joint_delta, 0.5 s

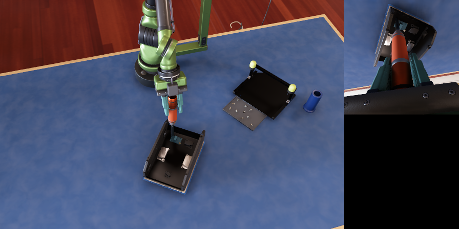R joints 35 -10 30 129 -1 46 -22, 342 -11 193, 36 0 -93, 3 100 1, 34. Camera 962 -178 1086, -55 15 -82, 26 97 0

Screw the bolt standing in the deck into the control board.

R500506499505502490502490
